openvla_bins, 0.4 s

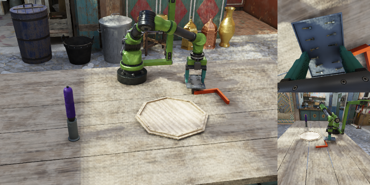R 293 -67 1545, 0 87 50, 100 2 -3, 72. Camera 1527, 1 -87 -50

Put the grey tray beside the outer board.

76 147 94 128 138 134 225
